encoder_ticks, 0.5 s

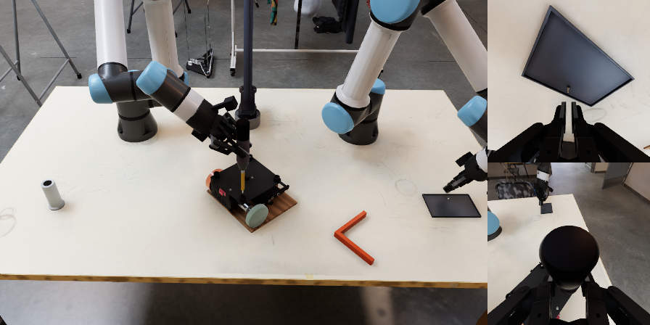R joints 12 3 116 144 44 -57, 513 -10 288, 14 77 -63, 98 -17 0, 33. L joints -48 13 118 108 95 169, 404 635 57, -32 -24 -92, 59 -81 1, 8. Camera 1334 13 937, -76 -2 -65, -2 100 0
2182,2085,3368,3689,2545,1394,33,1499,2200,3391,3275,3127,3967,8

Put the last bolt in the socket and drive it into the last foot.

2182,2084,3368,3689,2545,1394,23,1500,2206,3394,3284,3127,3967,9
